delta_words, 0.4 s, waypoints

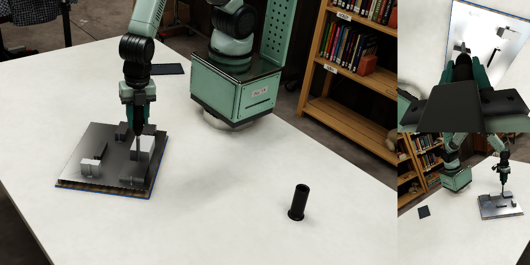R -124 731 1099, 1 100 -1, -96 0 -29, 33. Camera 1687, 4 57 82, 100 -7 0

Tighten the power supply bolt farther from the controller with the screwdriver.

R left 2 up 10 near 20 cw 28 close 33
